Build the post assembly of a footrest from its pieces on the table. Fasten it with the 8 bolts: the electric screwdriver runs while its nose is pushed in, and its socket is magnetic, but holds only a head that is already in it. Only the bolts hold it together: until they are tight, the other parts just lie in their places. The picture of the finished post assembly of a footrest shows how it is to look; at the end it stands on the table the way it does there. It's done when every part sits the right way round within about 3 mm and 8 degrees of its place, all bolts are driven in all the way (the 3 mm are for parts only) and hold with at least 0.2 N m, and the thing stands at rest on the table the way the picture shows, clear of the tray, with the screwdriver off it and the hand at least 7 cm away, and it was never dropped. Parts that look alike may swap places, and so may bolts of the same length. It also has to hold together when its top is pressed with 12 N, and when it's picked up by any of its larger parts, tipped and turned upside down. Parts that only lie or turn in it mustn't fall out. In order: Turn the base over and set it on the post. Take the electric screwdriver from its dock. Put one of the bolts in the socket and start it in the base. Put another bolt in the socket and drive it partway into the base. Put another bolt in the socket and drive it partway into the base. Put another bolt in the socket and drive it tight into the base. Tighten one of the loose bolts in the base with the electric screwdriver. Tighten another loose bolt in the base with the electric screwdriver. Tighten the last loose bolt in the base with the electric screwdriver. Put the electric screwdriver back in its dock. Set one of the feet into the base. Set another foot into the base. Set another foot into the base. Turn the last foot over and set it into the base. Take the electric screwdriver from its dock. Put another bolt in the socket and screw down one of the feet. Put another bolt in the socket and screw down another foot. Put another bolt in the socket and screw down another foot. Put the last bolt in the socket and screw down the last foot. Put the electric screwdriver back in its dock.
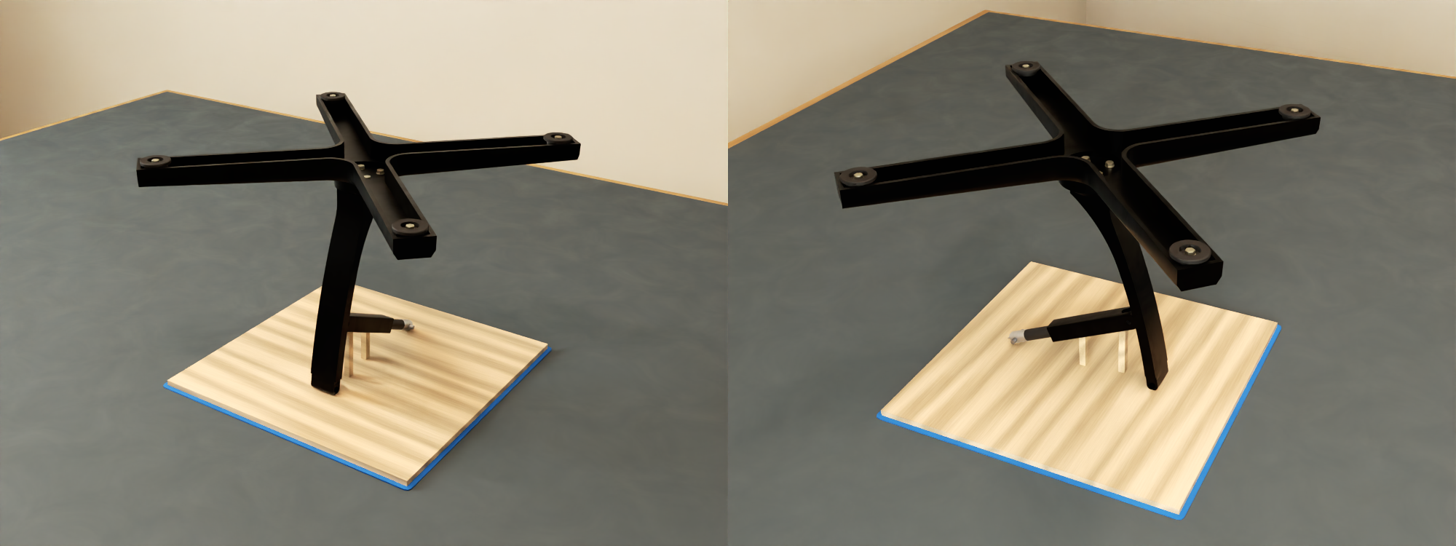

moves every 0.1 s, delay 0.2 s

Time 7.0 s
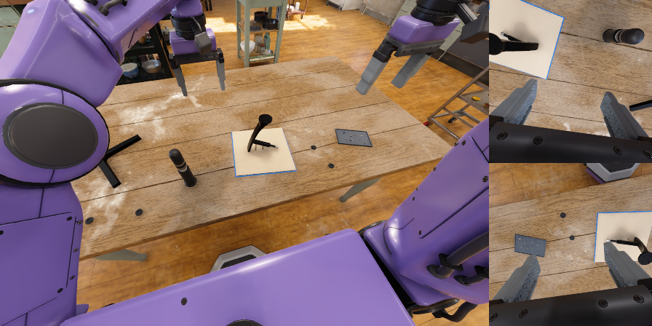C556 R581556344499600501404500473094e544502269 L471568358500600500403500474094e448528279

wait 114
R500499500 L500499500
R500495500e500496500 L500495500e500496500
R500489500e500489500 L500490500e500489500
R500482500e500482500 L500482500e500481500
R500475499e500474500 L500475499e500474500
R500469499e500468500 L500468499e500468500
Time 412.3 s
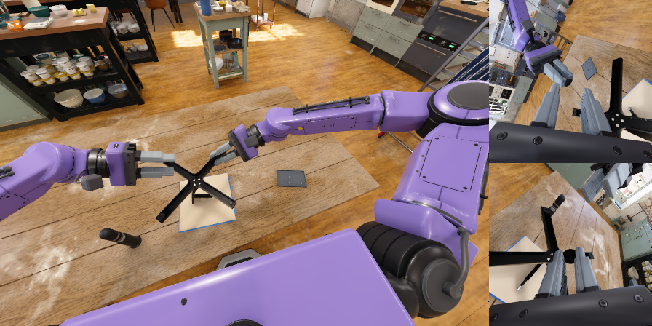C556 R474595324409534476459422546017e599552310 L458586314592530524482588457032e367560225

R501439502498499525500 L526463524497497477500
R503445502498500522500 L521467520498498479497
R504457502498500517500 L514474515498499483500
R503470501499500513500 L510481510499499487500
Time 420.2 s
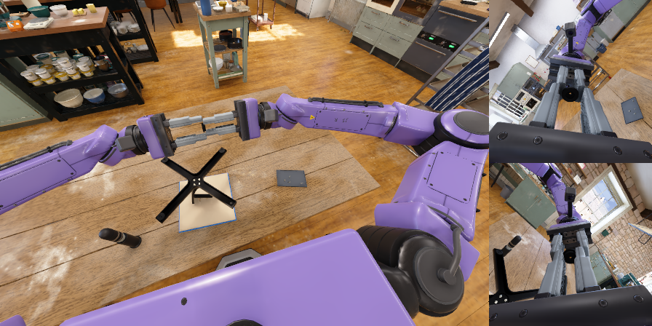C556 R476570325403501475487413548017e605562308 L475570326596500526513587452033e371560245

hold
L500500500500500500503
L499500500
L498500499500500500464
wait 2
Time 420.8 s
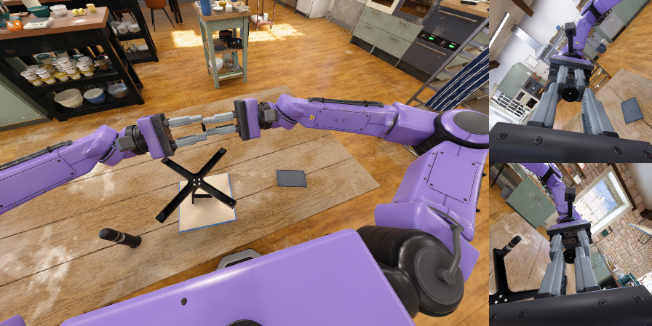C556 R475570325403501475487413548017e605562308 L475570326596500526513587453023e371560245

hold
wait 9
L499501500500500500514
L499501500500500500508
hold
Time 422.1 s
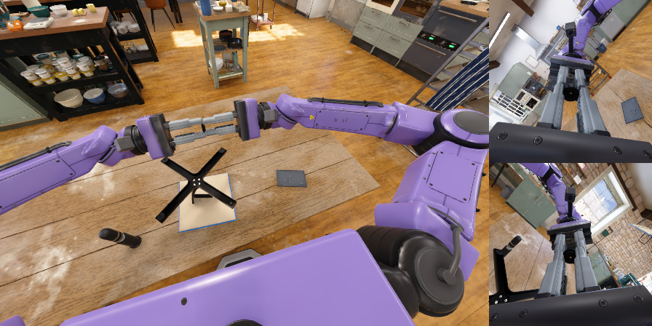C556 R475570325403501475487413548017e605562308 L475570326596500527513587453023e370560245

hold
hold
hold
hold
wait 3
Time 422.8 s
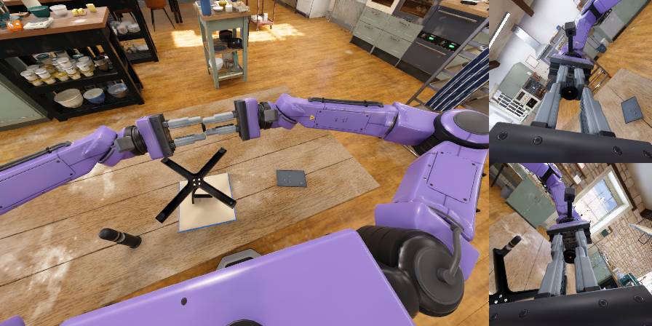C556 R476570325403501475487413548017e605562308 L475571325596500527513587453031e370560244

hold
L500499499
hold
L499499499500500500469
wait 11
R500500500500500500515
R500500500500500500514
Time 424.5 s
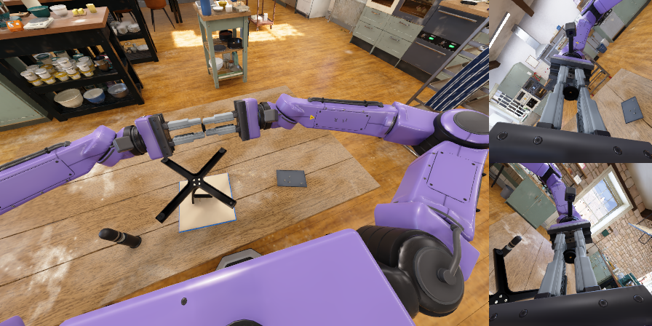C556 R475570325403501475487413548017e605562308 L475570325596500527513587453023e370560244

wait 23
R501499500
R506500501
R513500503
R524500506
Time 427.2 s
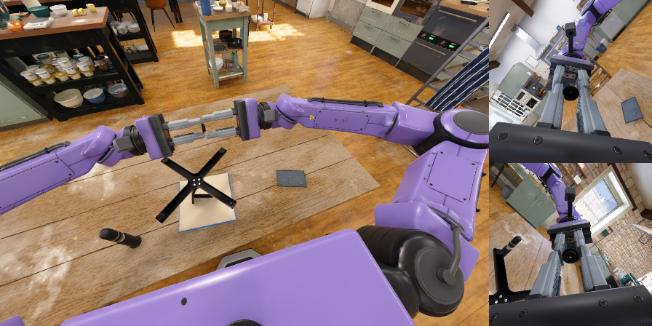C556 R476570325403501475487413548031e606562307 L474570325596500526513587453023e370560244

R535500509 L501500500
R547503512501500498500 L504504499502500503500
R554509513502500494500 L509508499505500507500
R550520514503500488500 L514514498510501512500
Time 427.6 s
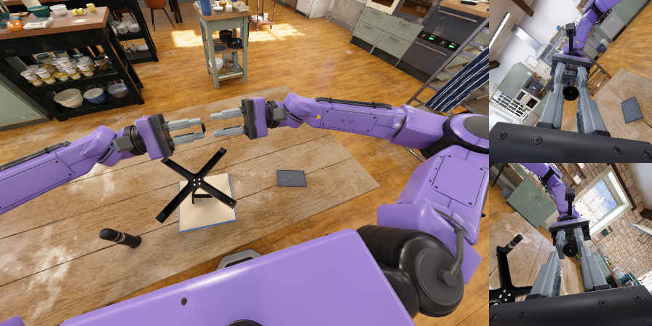C556 R486570328403501475487413548031e612563302 L475571325596500526513587453023e370560244

R540531513505500482500 L518519498513501515500
R529539512506500478500 L519523498515502518500
R522543512506499476500 L518524497516502519500
R521543512506500476500 L517525496516503519500
